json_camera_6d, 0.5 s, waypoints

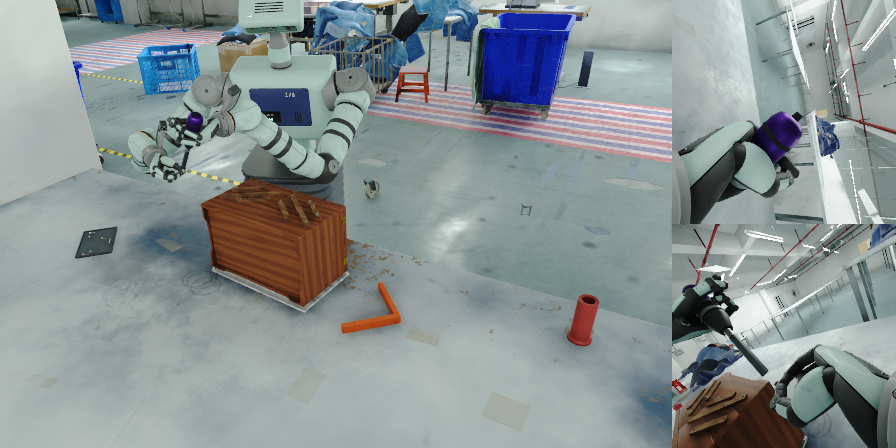R -388 -122 1304, 93 35 -14, -31 48 -82, 0, tips 16 35 90, 16 45 91, 6 38 53. L -372 -223 1157, -90 -18 -41, -7 -85 52, 0, tips 11 -37 96, 17 -27 97, 5 -37 69. Base. Camera 750, -4 -87 -49
{"right": {"position": [-0.388, -0.122, 1.304], "rotation": [0.218, -0.807, -0.549, -0.308, 0.477, -0.823], "gripper": 0.000, "thumb": [0.016, 0.035, 0.090], "index": [0.016, 0.045, 0.091], "middle": [0.006, 0.038, 0.053]}, "left": {"position": [-0.372, -0.223, 1.157], "rotation": [0.437, -0.490, -0.755, -0.066, -0.854, 0.516], "gripper": 0.000, "thumb": [0.011, -0.037, 0.096], "index": [0.017, -0.027, 0.097], "middle": [0.005, -0.037, 0.069]}, "base": [0.000, 0.000, 0.000]}

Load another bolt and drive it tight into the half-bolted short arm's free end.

{"right": {"position": [-0.388, -0.122, 1.304], "rotation": [0.219, -0.805, -0.552, -0.310, 0.479, -0.821], "gripper": 0.001, "thumb": [0.016, 0.046, 0.083], "index": [0.018, 0.037, 0.085], "middle": [0.006, 0.037, 0.053]}, "left": {"position": [-0.374, -0.220, 1.159], "rotation": [0.432, -0.496, -0.753, -0.068, -0.851, 0.522], "gripper": 0.000, "thumb": [0.025, -0.052, 0.090], "index": [0.021, -0.009, 0.082], "middle": [0.005, -0.036, 0.062]}, "base": [0.000, -0.001, 0.001]}
